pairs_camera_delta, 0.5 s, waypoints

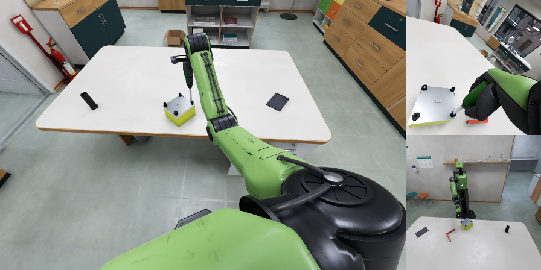R -62 -261 692, 0 56 83, -27 -80 54, 28, tips 16 24 124, 25 67 125, 7 66 125, -10 43 56. Base. Head -22 56. Camera 1435, 0 -56 -83

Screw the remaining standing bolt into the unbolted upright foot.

position x=+0 y=-2 z=-2 rotation rx=-0.4 ry=+0.1 rz=-0.1 grip=-15 thumb thumb_x=+3 thumb_y=+33 thumb_z=-12 index index_x=-3 index_y=-17 index_z=-5 middle middle_x=+0 middle_y=-14 middle_z=-6 ring ring_x=+0 ring_y=+0 ring_z=+0 | base forward=+0 left=+0 turn_left=+0.0 | head pan=+0.0 tilt=-0.2
